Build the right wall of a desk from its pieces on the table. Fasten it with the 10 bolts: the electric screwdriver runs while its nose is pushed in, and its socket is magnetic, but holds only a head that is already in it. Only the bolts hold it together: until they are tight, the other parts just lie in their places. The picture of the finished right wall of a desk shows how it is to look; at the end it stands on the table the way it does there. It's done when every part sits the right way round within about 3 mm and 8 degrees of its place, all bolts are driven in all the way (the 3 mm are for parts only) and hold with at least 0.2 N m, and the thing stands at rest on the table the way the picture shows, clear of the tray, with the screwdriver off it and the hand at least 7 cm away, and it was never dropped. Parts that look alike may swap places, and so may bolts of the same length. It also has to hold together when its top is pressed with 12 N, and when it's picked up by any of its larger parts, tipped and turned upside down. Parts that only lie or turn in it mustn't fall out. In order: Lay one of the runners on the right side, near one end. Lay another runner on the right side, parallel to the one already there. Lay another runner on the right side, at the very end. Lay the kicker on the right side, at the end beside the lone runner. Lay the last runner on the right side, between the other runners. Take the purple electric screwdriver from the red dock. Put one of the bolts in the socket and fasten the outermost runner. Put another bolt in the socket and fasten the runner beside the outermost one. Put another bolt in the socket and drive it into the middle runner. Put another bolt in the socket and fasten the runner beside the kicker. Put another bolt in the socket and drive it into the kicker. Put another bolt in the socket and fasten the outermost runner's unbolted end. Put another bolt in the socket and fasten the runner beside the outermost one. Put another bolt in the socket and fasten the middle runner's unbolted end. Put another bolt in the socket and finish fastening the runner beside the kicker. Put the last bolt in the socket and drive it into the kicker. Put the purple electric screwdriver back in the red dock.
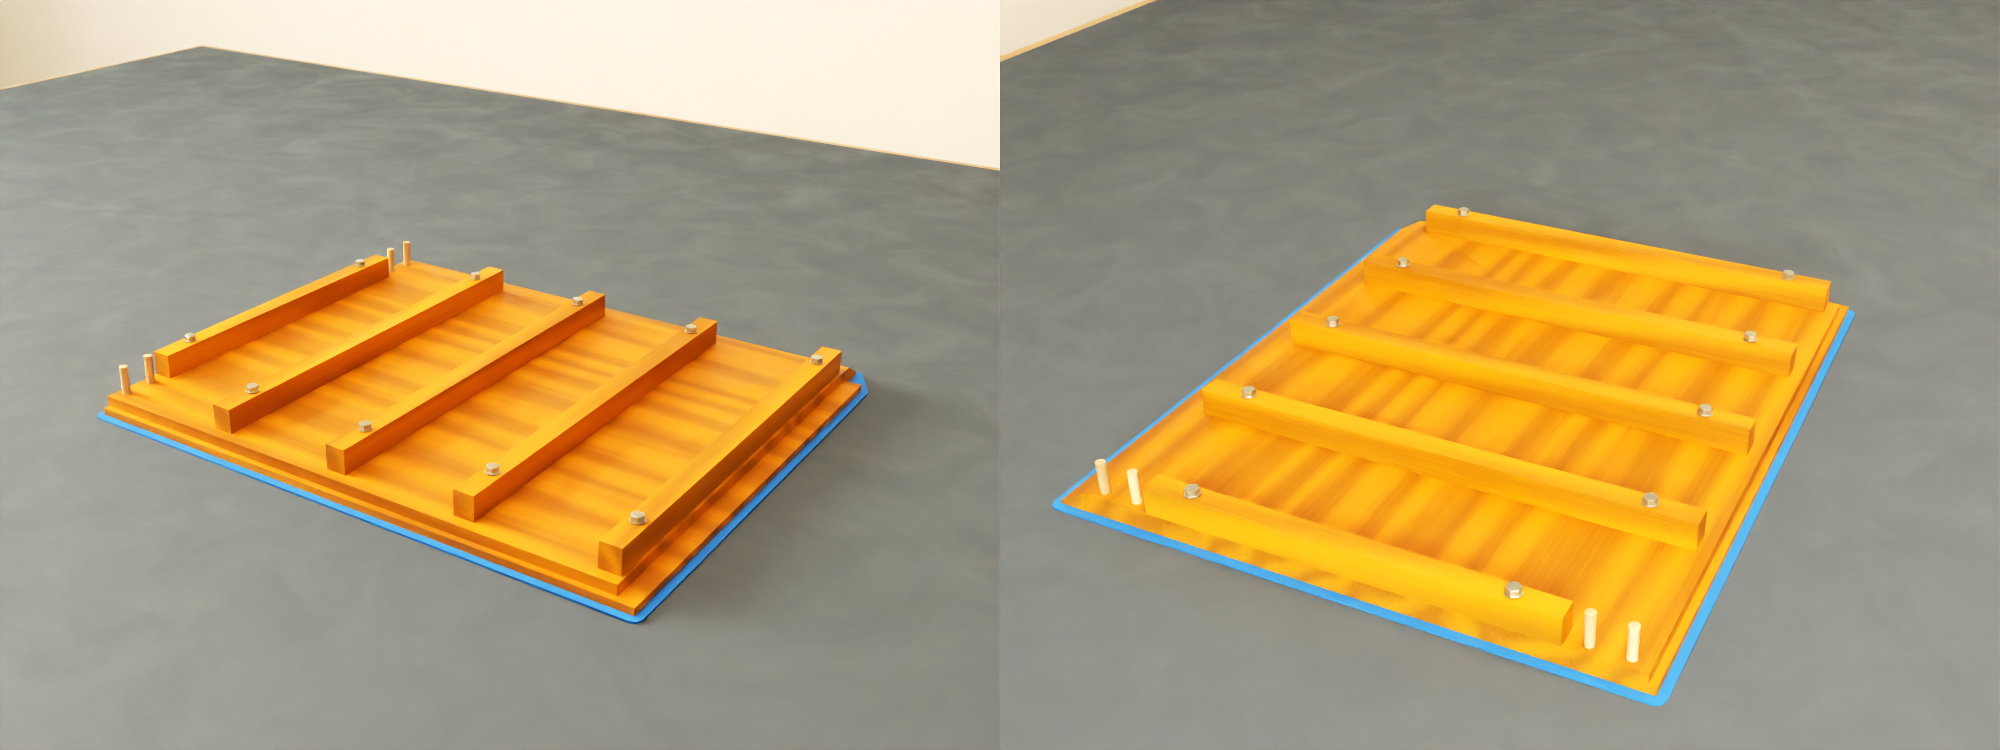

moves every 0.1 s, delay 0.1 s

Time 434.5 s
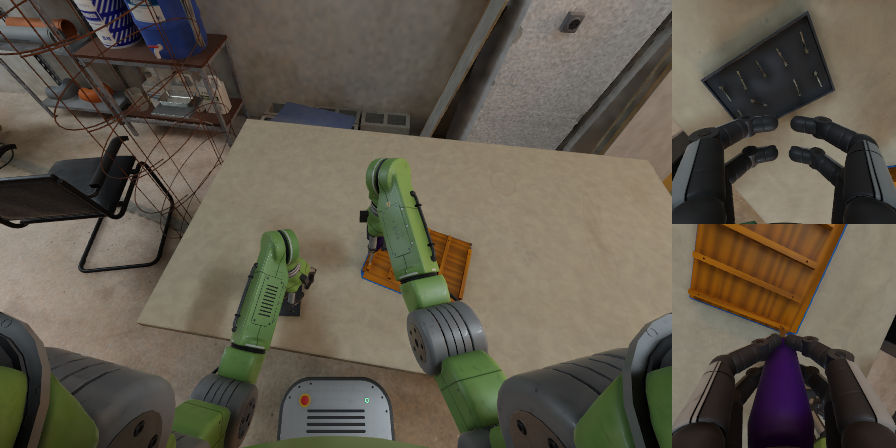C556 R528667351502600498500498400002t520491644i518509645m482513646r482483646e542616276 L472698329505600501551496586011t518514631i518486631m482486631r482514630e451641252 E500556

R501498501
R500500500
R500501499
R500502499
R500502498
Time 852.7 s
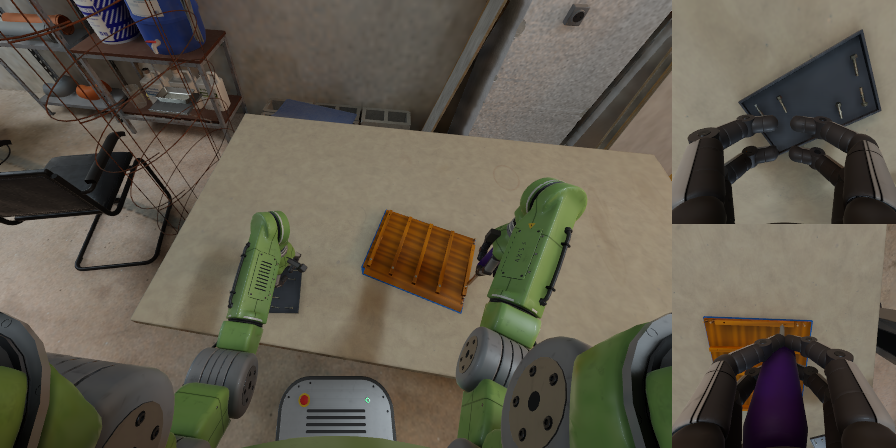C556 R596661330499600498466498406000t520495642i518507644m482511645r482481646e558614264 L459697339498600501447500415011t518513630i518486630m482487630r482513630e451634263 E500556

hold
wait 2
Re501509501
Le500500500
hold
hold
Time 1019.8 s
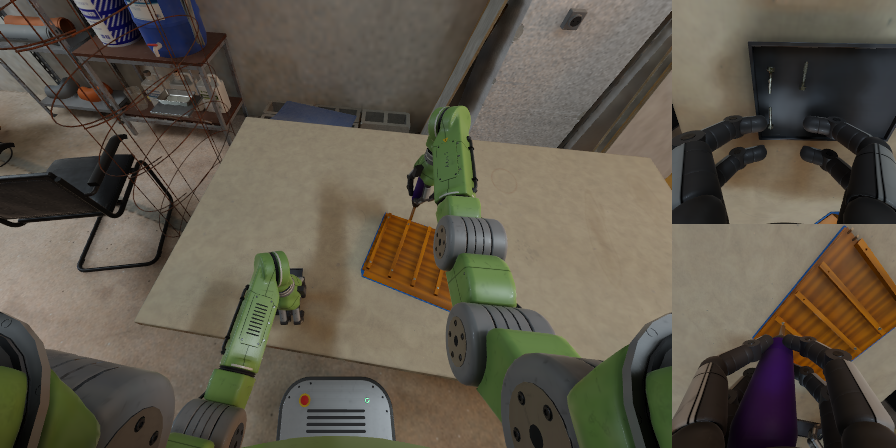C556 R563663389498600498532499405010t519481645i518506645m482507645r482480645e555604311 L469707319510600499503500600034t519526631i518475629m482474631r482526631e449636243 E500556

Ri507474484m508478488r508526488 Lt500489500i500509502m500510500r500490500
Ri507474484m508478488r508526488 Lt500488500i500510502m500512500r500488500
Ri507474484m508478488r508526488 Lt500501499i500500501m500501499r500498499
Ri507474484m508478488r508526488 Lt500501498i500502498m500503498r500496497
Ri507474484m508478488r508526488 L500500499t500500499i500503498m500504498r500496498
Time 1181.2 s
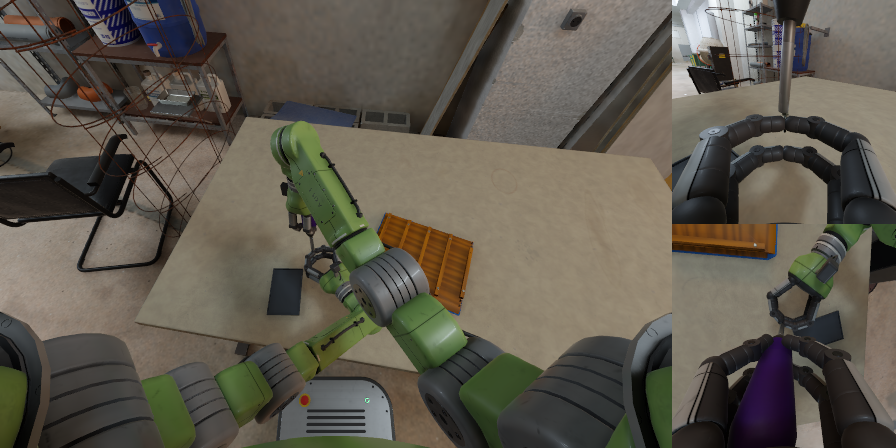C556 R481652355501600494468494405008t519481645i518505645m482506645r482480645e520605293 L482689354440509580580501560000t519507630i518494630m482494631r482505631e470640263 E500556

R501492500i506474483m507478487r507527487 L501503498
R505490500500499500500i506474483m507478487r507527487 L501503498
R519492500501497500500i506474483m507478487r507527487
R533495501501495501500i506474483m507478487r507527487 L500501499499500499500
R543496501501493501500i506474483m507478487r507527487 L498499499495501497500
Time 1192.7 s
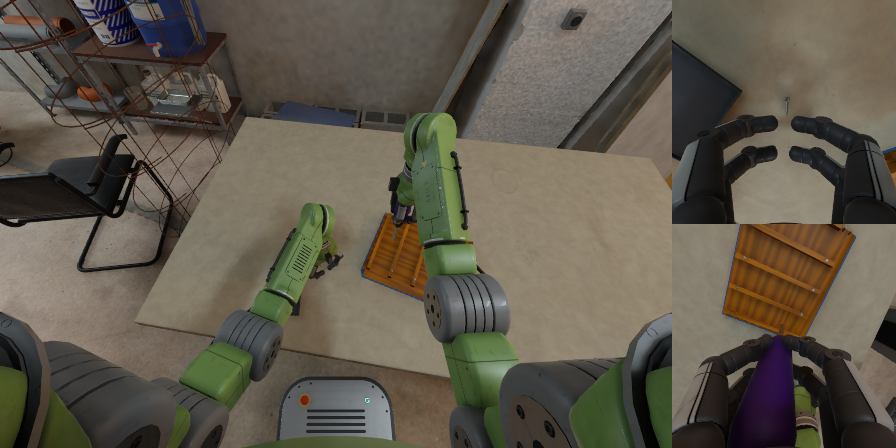C556 R542647359498600498500498400008t519481645i518505645m482506645r482480645e546604284 L489702348501600498580500559012t519514630i518486630m482486630r482514630e461631276 E500556

Ri507474483m507478487r507527487
Ri507474483m507478487r507527487
Ri507474483m507478487r507527487
Ri507474483m507478487r507527487
Ri507474483m507478487r507527487
Ri507474483m507478487r507527487
Ri507474483m507478487r507527487
Ri507474483m507478487r507527487
Ri507474483m507478487r507527487
Ri507474483m507478487r507527487
Ri507474483m507478487r507527487
Ri507474483m507478487r507527487
Ri507474483m507478487r507527487
Ri507474483m507478487r507527487
Ri507474483m507478487r507527487
Ri507474483m507478487r507527487
Ri507474483m507478487r507527487
Ri507474483m507478487r507527487
Ri507474483m507478487r507527487
Ri507474483m507478487r507527487
Ri507474483m507478487r507527487
Ri507474483m507478487r507527487
Ri507474483m507478487r507527487
Ri507474483m507478487r507527487 L499500499
Ri507474483m507478487r507527487 L499501500
Ri507474483m507478487r507527487 L500503500500501500500
Ri507474483m507478487r507527487 L500503500
Ri507474483m507478487r507527487 L500505499500501500500
Ri507474483m507478487r507527487 L499508499500501500500
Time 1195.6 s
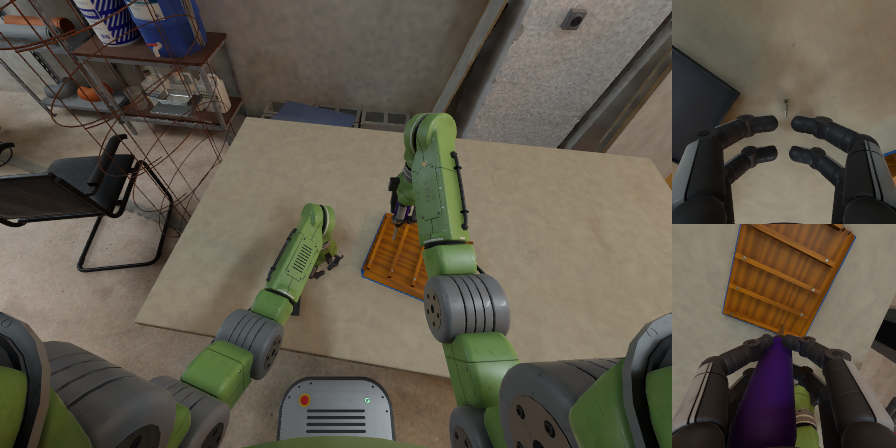C556 R542647359498600498500498400008t519481645i518505645m482506645r482480645e546604284 L489703348501600498581501559012t519514630i518486630m482486630r482514630e461631277 E500556

Ri507474483m507478487r507527487 L499510499
Ri507474483m507478487r507527487 L500509499
Ri507474483m507478487r507527487 L500507500
Ri507474483m507478487r507527487 L499506499
Ri507474483m507478487r507527487 L499504499
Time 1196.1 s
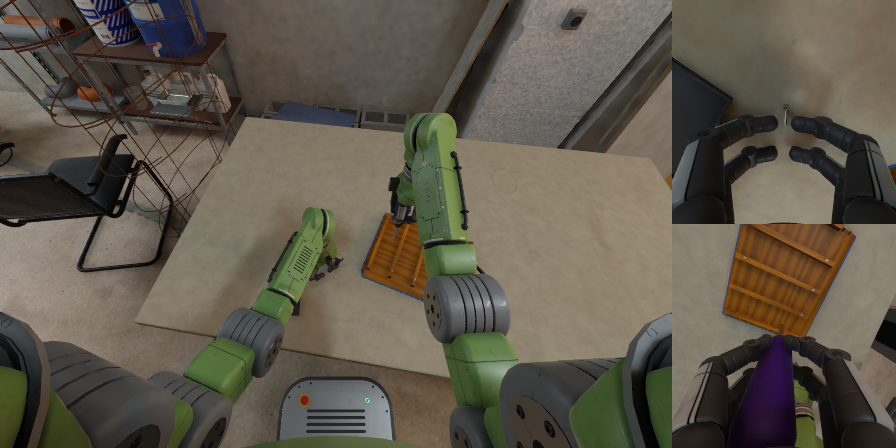C556 R542647359498600498500498400008t519481645i518505645m482506645r482480645e546604283 L489708348500600498582501558012t519514630i518486630m482486630r482514630e461632278 E500556

Ri507474483m507478487r507527487 L500502498
Ri507474483m507478487r507527487 L500502498t500500501i500500501
Ri507474483m507478487r507527487 Lt500499501m500501500r500499500
Ri507474483m507478487r507527487 Lt500495501i500504501m500505500r500495500
Ri507474483m507478487r507527487
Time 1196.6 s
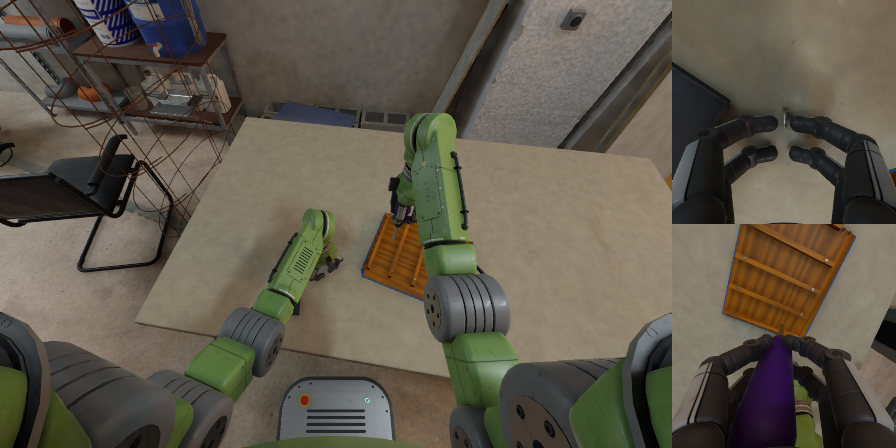C556 R542647359498600498500498400008t519481645i518505645m482506645r482480645e546604284 L489709349500600499582500558011t519513630i518486630m482486630r482513630e461632278 E500556

Ri507474483m507478487r507527487 Li500504500m500505500r500495500
Ri507474483m507478487r507527487 Lt500497500i500504500m500505500r500495500
Ri507474483m507478487r507527487 Lt500497501i500504501m500505500r500495500
Ri507474483m507478487r507527487 Li500504501m500504500
Ri507474483m507478487r507527487 Lt500497501i500504501m500503500
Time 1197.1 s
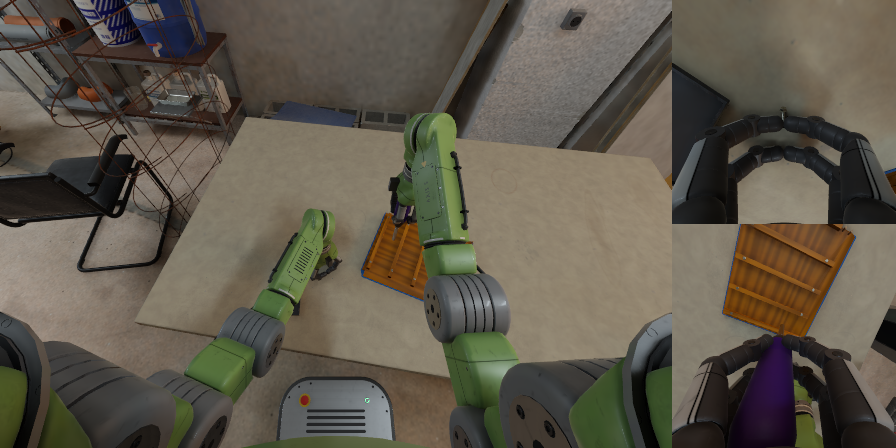C556 R542647359498600498500498400008t519481645i518505645m482506645r482480645e546604284 L489709349500600499582500558000t519507630i518492630m482493631r482507631e461632278 E500556

Ri507474483m507478487r507527487 Lt500500499i500501499m500503498r500497498
Ri507474483m507478487r507527487 Lt500499498i500504497m500506496r500494496
Ri507474483m507478487r507527487
Ri507474483m507478487r507527487 Lt500497499i500504498r500494497
Ri507474483m507478487r507527487
Ri507474483m507478487r507527487 Li500504499
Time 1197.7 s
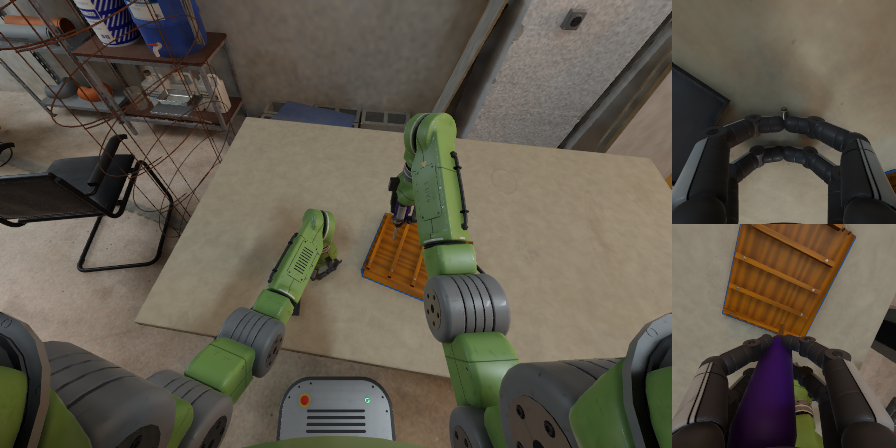C556 R542647359498600498500498400008t519481645i518505645m482506645r482480645e546604284 L489709349500600499582500558000t519507629i518493629m482494630r482506630e461632278 E500556

Ri507474483m507478487r507527487 Lt500498499
Ri507474483m507478487r507527487
Ri507474483m507478487r507527487
Ri507474483m507478487r507527487
Ri507474483m507478487r507527487
Ri507474483m507478487r507527487
Ri507474483m507478487r507527487
Ri507474483m507478487r507527487
Ri507474483m507478487r507527487
Ri507474483m507478487r507527487
Ri507474483m507478487r507527487
Ri507474483m507478487r507527487
Ri507474483m507478487r507527487
Ri507474483m507478487r507527487
Ri507474483m507478487r507527487
Ri507474483m507478487r507527487
Ri507474483m507478487r507527487
Ri507474483m507478487r507527487
Ri507474483m507478487r507527487
Ri507474483m507478487r507527487
Ri507474483m507478487r507527487
Ri507474483m507478487r507527487
Ri507474483m507478487r507527487
Ri507474483m507478487r507527487 L499501498
Ri507474483m507478487r507527487 L499499498
Ri507474483m507478487r507527487 L499495498500501500500
Ri507474483m507478487r507527487 L499490498500502500500t500497499
Ri507474483m507478487r507527487 L499484498500504500500
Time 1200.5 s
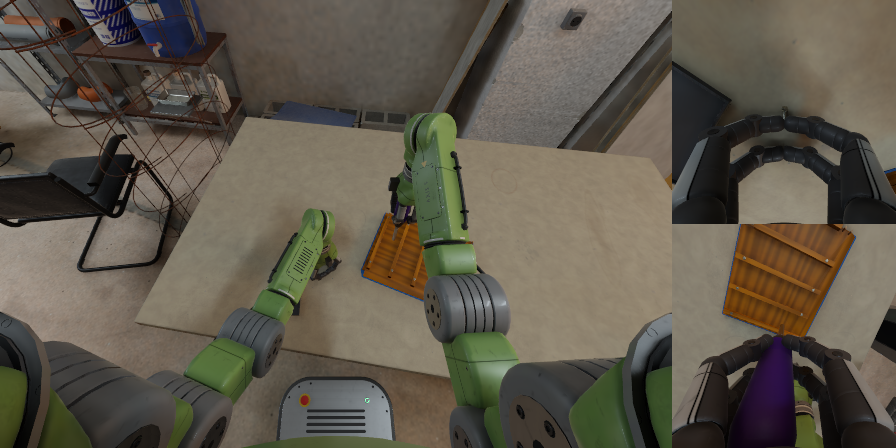C556 R542647359498600498500498400008t519481645i518505645m482506645r482480645e546604284 L489708348500600499582501558000t519507630i518493630m482494630r482506630e461632277 E500556

Ri507474483m507478487r507527487 L498479499501507500500
Ri507474483m507478487r507527487 L498477499502509501500
Ri507474483m507478487r507527487 L498477498504508503500i500504497
Ri507474483m507478487r507527487 L499477498506505504500
Ri507474483m507478487r507527487 L499479498510502506500
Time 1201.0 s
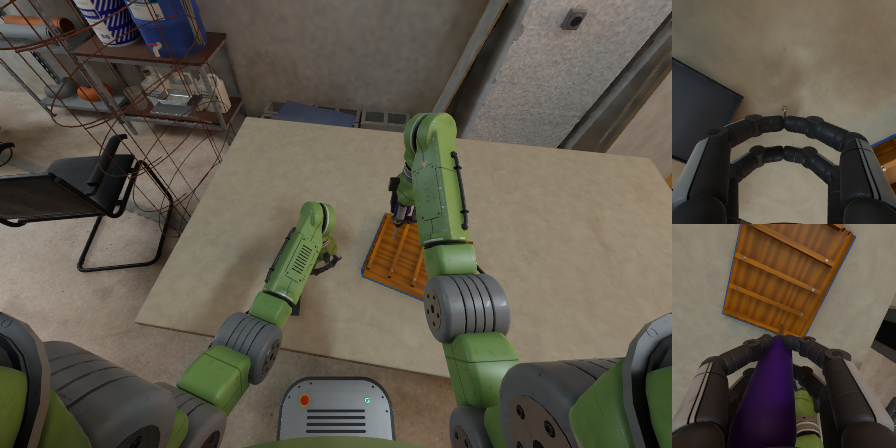C556 R542647359498600498500498400008t519481645i518505645m482506645r482480645e546604284 L488698348499600502588500548000t519506630i518493630m482494630r482506630e460631275 E500556

Ri507474483m507478487r507527487 L499481498513500507500
Ri507474483m507478487r507527487 L499485498514500508500
R497498498i507474483m507478487r508527487 L498488498515500508500
R489497499500499500500i507474483m507478487r508527487 L498493498515500508500
R481497499i507474483m507478487r508527487 L498498498515500508500
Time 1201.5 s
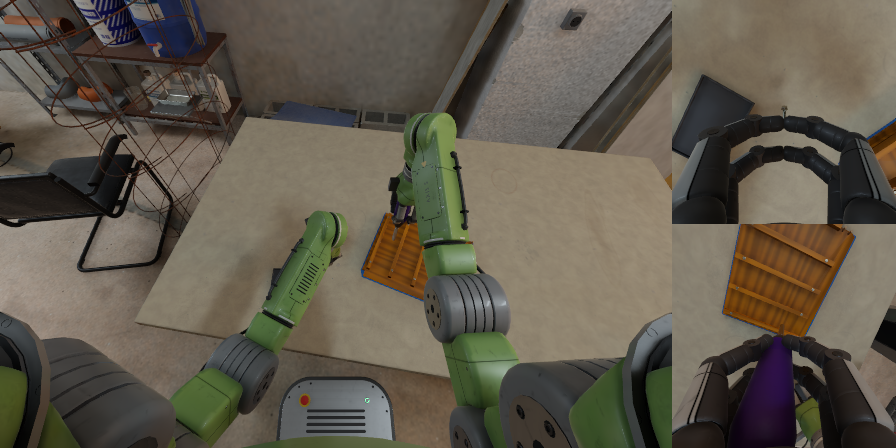C556 R542647359498600498500498400008t519481645i518505645m482506645r482480645e546604284 L487689348487596524589501546000t519506630i518493630m482494630r482506630e459632264 E500556

R474496498500498499500i507474483m507478487r508527487 L498502498515500508500
R470496497499498499500i507474483m507478487r508527487 L498504498515500508500
R468496496499498500500i507474483m507478487r508527487 L498504498516500508500
R467496496i507474483m507478487r508527487 L498503499516500508500
R467496496500498500500i507474483m507478487r508527487 L498503499516500508500
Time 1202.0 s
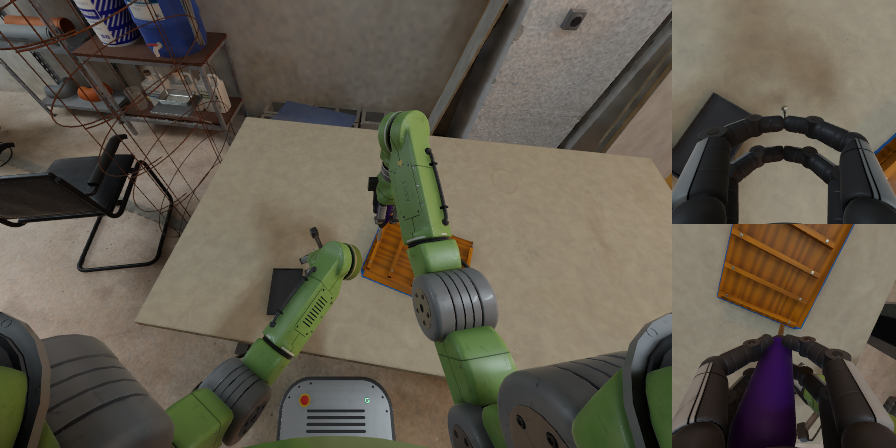C556 R529647358499600496503496400008t519481645i518505645m482506645r482480645e541603285 L486689349474583549589501546000t519506630i518493630m482494630r482506630e456636255 E500556

R468496497i507474483m507478487r508527487 L497504499515500508500
R468497497499498500500i507474483m507478487r508527487 L497504499515500508500
R468496498499498500500i507474483m507478487r508527487 L498503501516500508500
R468496496499498500500i507474483m507478487r508527487 L498503501516500508500
R469495495500498500500i507474483m507478487r508527487 L497503501515500508500
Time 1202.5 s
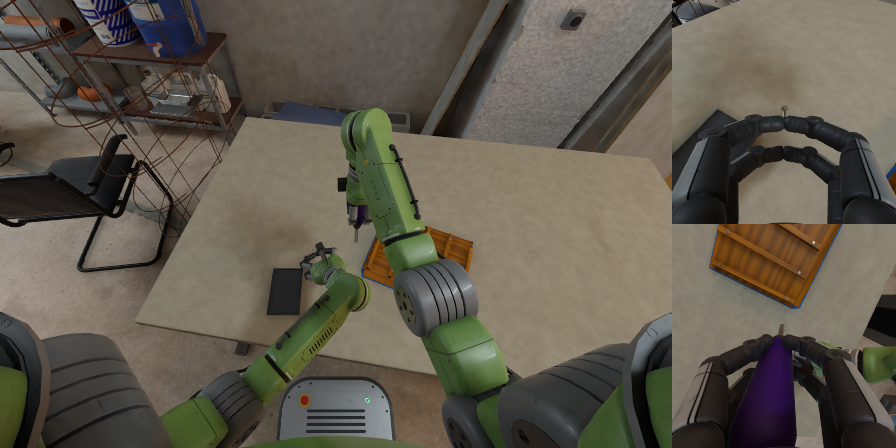C556 R512646358500600494506494400008t519481645i518505645m482506645r482480645e535602288 L485690350463562569588501547000t519506630i518493630m482494630r482506630e454639251 E500556

R469496495500498500500i507474483m507478487r508527487 L498502501515500508500
R469496496500498500500i507474483m508478487r508527487 L498502501516500509500
R468498497499498500500i507474483m508478487r508527487 L498502501516500509500
R469499498499498501500i507474483m508478487r508527487 L499502501515501508500
R473502498i507474483m508478487r508527487 L498502501514500508500
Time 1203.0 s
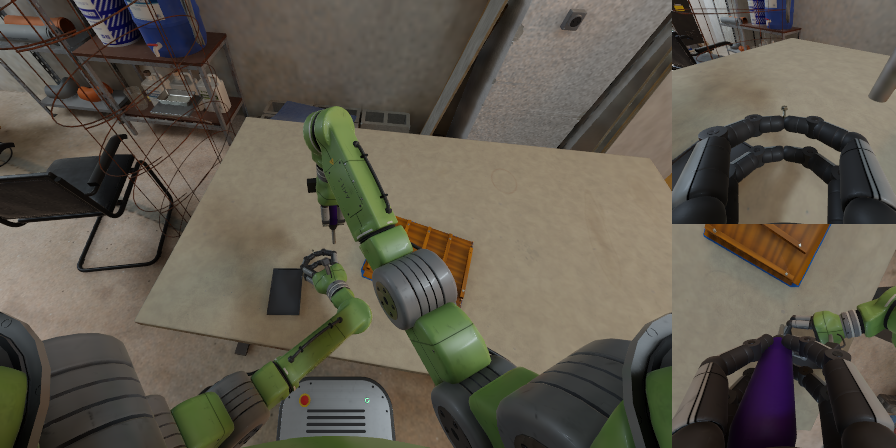C556 R495645356501600493510493401008t519481645i518505645m482506645r482480645e527600291 L483691351456534583588501547000t519506630i518493630m482494630r482506630e456641252 E500556

R477503497i507474483m508478487r508527487 L498502501513500507500
R480505497i507474483m508478487r508527487 L499501502511500506500
R483505497i507474483m508478487r508527487 L500501501508500504500
R490507497i507474483m508478487r508527487 L500500501505500502500
R495507498i507474483m508478487r508527487 L500500500502500501500
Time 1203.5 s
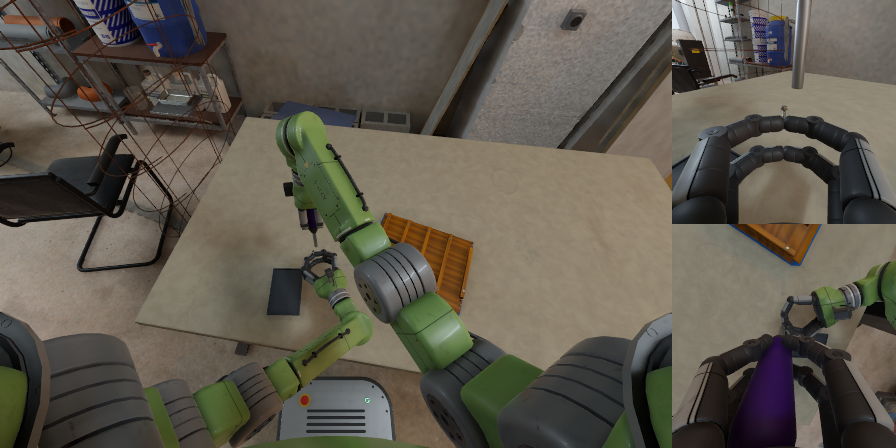C556 R483648355501600492511492401008t519481645i518505645m482506645r482480645e521601293 L483691352453511588588501547000t519506630i518493630m482494630r482506630e461642255 E500556

Ri507474483m508478487r508527487
Ri507474483m508478487r508527487 L500499499
Ri507474483m508478487r508527487
Ri507474483m508478487r508527487
Ri507474483m508478487r508527487
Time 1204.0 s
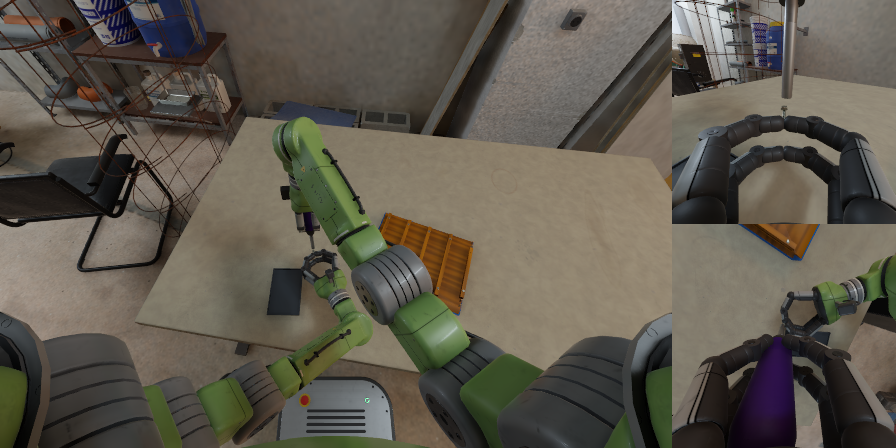C556 R482650355500600492511492401008t519481645i518505645m482506645r482480645e520603293 L483691353453509588588501547000t519506630i518493630m482494630r482506630e462642256 E500556

Ri507474483m508478487r508527487
Ri507474483m508478487r508527487
Ri507474483m508478487r508527487
Ri507474483m508478487r508527487
Ri507474483m508478487r508527487
Ri507474483m508478487r508527487
Ri507474483m508478487r508527487
Ri507474483m508478487r508527487
Ri507474483m508478487r508527487
Ri507474483m508478487r508527487
Ri507474483m508478487r508527487
Ri507474483m508478487r508527487
Ri507474483m508478487r508527487
Ri507474483m508478487r508527487
Ri507474483m508478487r508527487
Ri507474483m508478487r508527487
Ri507474483m508478487r508527487
Ri507474483m508478487r508527487
Ri507474483m508478487r508527487
Ri507474483m508478487r508527487
Ri507474483m508478487r508527487
Ri507474483m508478487r508527487
Ri507474483m508478487r508527487
Ri507474483m508478487r508527487 L500498499501502500500
Ri507474483m508478487r508527487 L500497500501505500500
Ri507474483m508478487r508527487 L499497500500507500500
Ri507474483m508478487r508527487 L499497500500508500500
Ri507474483m508478487r508527487 L499497500500506500500
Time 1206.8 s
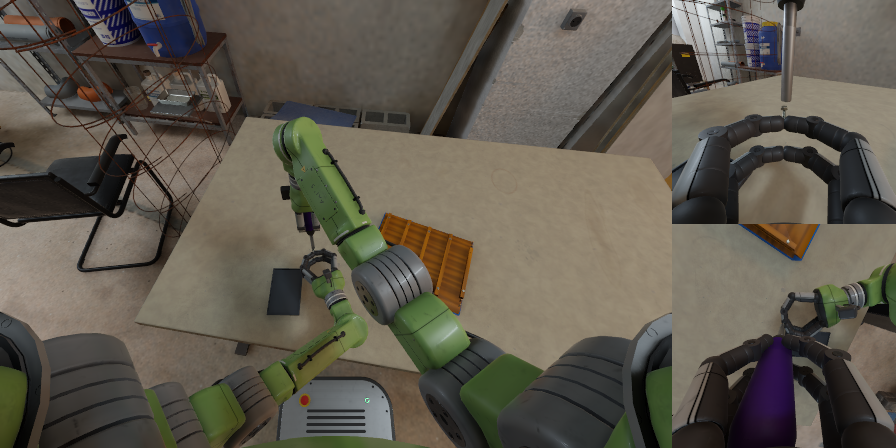C556 R482650355500600492511492401008t519481645i518505645m482506645r482480645e520603293 L483690353460509591591501540000t519506630i518493630m482494630r482506630e458643254 E500556

Ri507474483m508478487r508527487 L500496500
Ri507474483m508478487r508527487 L500496500
Ri507474483m508478487r508527487 L501496500
Ri507474483m508478487r508527487
Ri507475484m508478487r508527487 L501498499
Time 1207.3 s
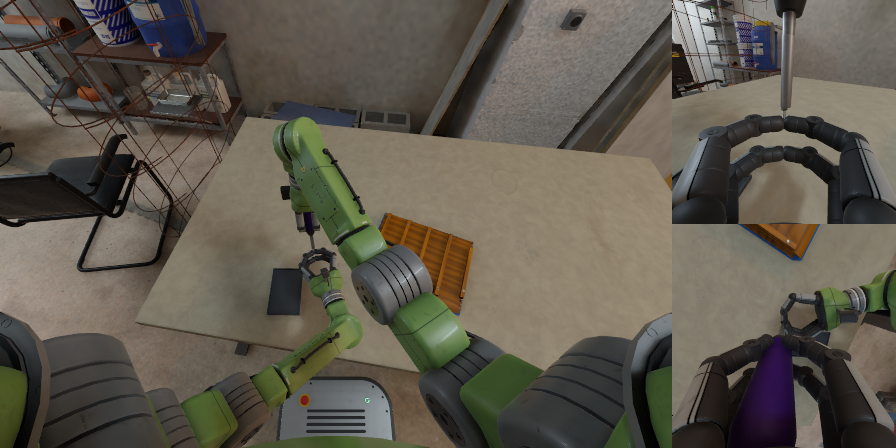C556 R482650355500600493511493401008t519481645i518505645m482506645r482480645e520603293 L483689354463509593593501537000t519506630i518493630m482494630r482506630e455643251 E500556

Ri507475484m508478487r508527487
Ri507474484m508478487r508527487 L500498499
Ri507474484m508478487r508527487
Ri507474483m508478487r508527487
Ri507475483m508478487r508527487
Ri507475484m508478487r508527487
Ri507475484m508478487r508527487
Ri507475484m508478487r508527487
Ri507475484m508478487r508527487
Ri507475484m508478487r508527487
Ri507475484m508478487r508527487
Ri507475484m508478487r508527487
Ri507475484m508478487r508527487
Ri507475484m508478487r508527487
Ri507475484m508478487r508527487
Ri507475484m508478487r508527487
Ri507475484m508478487r508527487
Ri507475484m508478487r508527487
Ri507475484m508478487r508527487
Ri507475484m508478487r508527487
Ri507475484m508478487r508527487
Ri507475484m508478487r508527487
Ri507475484m508478487r508527487
Ri507475484m508478487r508527487
Ri507475484m508478487r508527487
Ri507475484m508478487r508527487
Ri507475484m508478487r508527487
Ri507475484m508478487r508527487
Ri507475484m508478487r508527487
Ri507475484m508478487r508527487
Ri507475484m508478487r508527487
Ri507475484m508478487r508527487
Ri507475484m508478487r508527487 L500500499
Ri507475484m508478487r508527487 L501500499
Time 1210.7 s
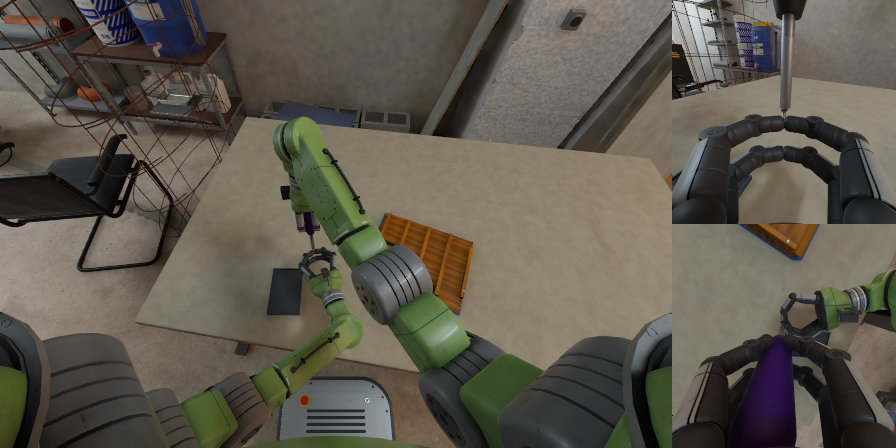C556 R482650355500600493511493401008t519481645i518505645m482506645r482480645e520603293 L483689354463509593593501537000t519506630i518493630m482494630r482506630e455643251 E500556

Ri507475484m508478487r508527487 L501499500
Ri507475484m508478487r508527487
Ri507475484m508478487r508527487 L500498499
Ri507475484m508478487r508527487 L500497499
Ri507475484m508478487r508527487
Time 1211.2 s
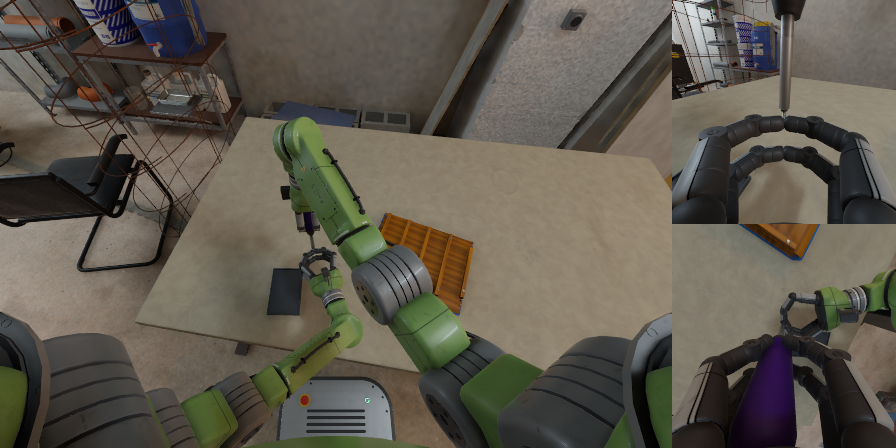C556 R482650355500600493511493401008t519481645i518505645m482506645r482480645e520603293 L483688354463509593593501537000t519506630i518493630m482494630r482506630e456643251 E500556

Ri507475484m508478487r508527487 Lt500498499
Ri507475484m508478487r508527487
Ri507475484m508478487r508527487
Ri507475484m508478487r508527487
Ri507475484m508478487r508527487
Ri507475484m508478487r508527487
Ri507475484m508478487r508527487
Ri507475484m508478487r508527487
Ri507475484m508478487r508527487
Ri507475484m508478487r508527487
Ri507475484m508478487r508527487
Ri507475484m508478487r508527487
Ri507475484m508478487r508527487
Ri507475484m508478487r508527487
Ri507475484m508478487r508527487
Ri507475484m508478487r508527487
Ri507475484m508478487r508527487
Ri507475484m508478487r508527487
Ri507475484m508478487r508527487
Ri507475484m508478487r508527487
Ri507475484m508478487r508527487
Ri508475484m508478487r508527487
Ri508475484m508478487r508527487
Ri508475484m508478487r508527487
Ri508475484m508478487r508527487
Ri508475484m508478487r508527487
Ri508475484m508478487r508527487
Ri508475484m508478487r508527487 L501500499500501500500
Ri508475484m508478487r508527487 L501500499500504500500
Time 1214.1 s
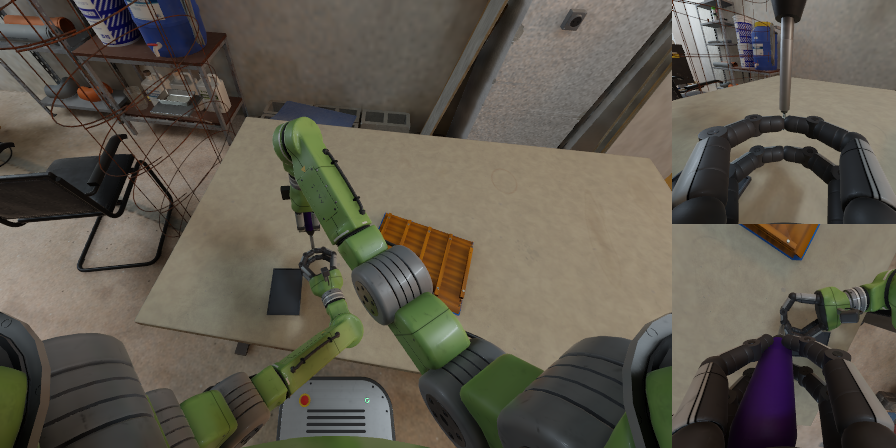C556 R482650355500600493511493401008t519481645i518505645m482506645r482480645e520603293 L483688354463509593593501537000t519506630i518493630m482494630r482506630e455643251 E500556

Ri508475484m508478487r508527487 L500500499500506500500
Ri508475484m508478487r508527487 L500499498501505500500
Ri508475484m508478487r508527487 L500498498
Ri508475484m508478487r508527487 L500498499
Ri508475484m508478487r508527487
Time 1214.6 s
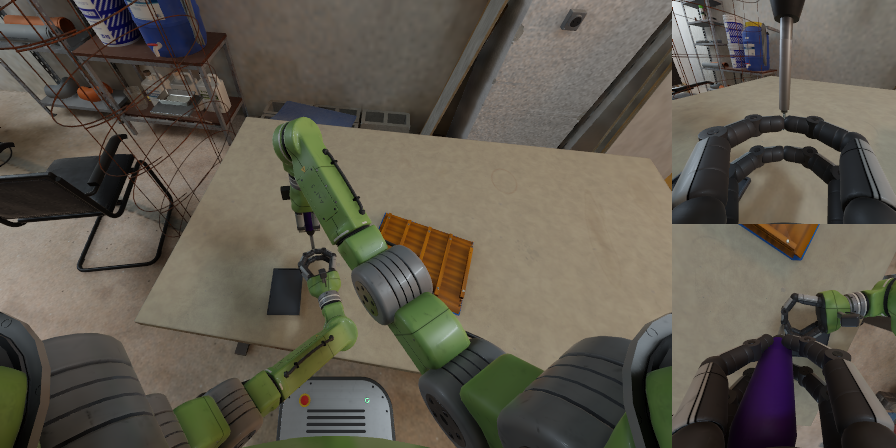C556 R482650355500600493511493401008t519481645i518505645m482506645r482480645e520603293 L483688354470509595595501531000t519506630i518493630m482494630r482506630e453643249 E500556

Ri508475484m508478487r508527487
Ri508475484m508478487r508527487 Lt500498498
Ri508475484m508478487r508527487
Ri508475484m508478487r508527487
Ri508475484m508478487r508527487
Ri508475484m508478487r508527487
Ri508475484m508478487r508527487
Ri508475484m508478487r508527487
Ri508475484m508478487r508527487
Ri508475484m508478487r508527487
Ri508475484m508478487r508527487
Ri508475484m508478487r508527487
Ri508475484m508478487r508527487 Li500504498
Ri508475484m508478487r508527487
Ri508475484m508478487r508527487
Ri508475484m508478487r508527487
Ri508475484m508478487r508527487
Ri508475484m508478487r508527487
Ri508475484m508478487r508527487
Ri508475484m508478487r508527487
Ri508475484m508478487r508527487
Ri508475484m508478487r508527487
Ri508475484m508478487r508527487
Ri508475484m508478487r508527487
Ri508475484m508478487r508527487
Ri508475484m508478487r508527487
Ri508475484m508478487r508527487
Ri508475484m508478487r508527487
Ri508475484m508478487r508527487
Ri508475484m508478488r508527487 L500499499500497500500
Ri508475484m508478488r508527487 L501499499500493500500
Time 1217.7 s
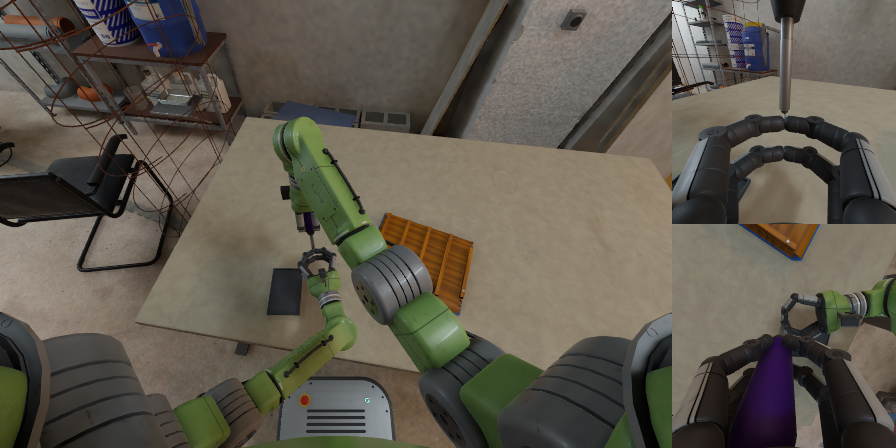C556 R482650355500600493511492401008t519481645i518505645m482506645r482480645e520603293 L483688354469508595595501531000t519506630i518493630m482494630r482506630e453643249 E500556

Ri508475484m508478487r508527487 L502499499500491500500
Ri508475484m508478487r508527487 L502500499499490500500
Ri508475484m508478487r508527487 L501500499499492500500
Ri508475484m508478487r508527487 L501499499
Ri508475484m508478487r508527487
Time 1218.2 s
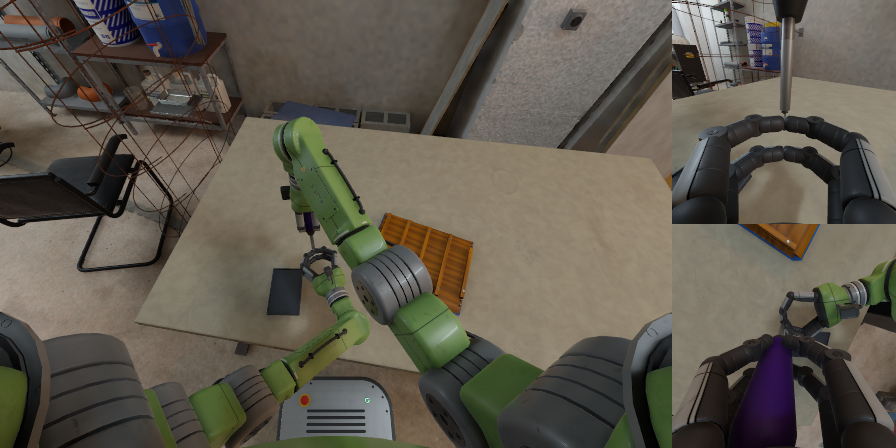C556 R482650355500600492511492401008t519481645i518505645m482506645r482480645e520603293 L483688354456509589590501544000t519506630i518493630m482494630r482506630e459643254 E500556

R500498498i508475484m508478487r508527487 L500498499
Ri508475484m508478487r508527487
Ri508475484m508478487r508527487
Ri508475484m508478487r508527487
Ri508475484m508478487r508527487
Ri508475484m508478487r508527487
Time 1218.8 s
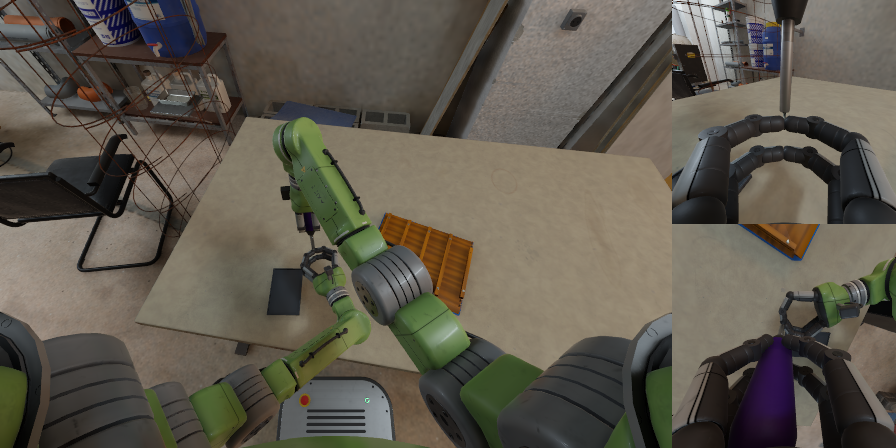C556 R482650355500600493511493401008t519481645i518505645m482506645r482480645e520603293 L483688354456509589590501544000t519506630i518493630m482494630r482506630e459642254 E500556

Ri508475484m508478487r508527487
Ri508475484m508478487r508527487
Ri508475484m508478487r508527487
Ri508475484m508478487r508527487
Ri508475484m508478487r508527487
Ri508475484m508478487r508527487
Ri508475484m508478487r508527487
Ri508475484m508478487r508527487
Ri508475484m508478487r508527487
Ri508475484m508478487r508527487
Ri508475484m508478487r508527487
Ri508475484m508478487r508527487
Ri508475484m508478487r508527487
Ri508475484m508478487r508527487
Ri508475484m508478487r508527487
Ri508475484m508478487r508527487
Ri508475484m508478487r508527487
Ri508475484m508478487r508527487
Ri508475484m508478487r508527487
Ri508475484m508478487r508527487
Ri508475484m508478487r508527487
Ri508475484m508478487r508527487
Ri508475484m508478487r508527487
Ri508475484m508478487r508527487
Ri508475484m508478487r508527487
Ri508475484m508478487r508527487
Ri508475484m508478487r508527487
Ri508475484m508478487r508527487
Ri508475484m508478487r508527487
R500497499i508475484m508478487r508527487 L501500500
R500495499i508475484m508478487r508527487 L501502499
R500493500i508475484m508478487r508527487 L500504499
R500491500500500500500i508475484m508478487r508527487 L500504499
R500489499i508475484m508478487r508527487 L500504499t500498499
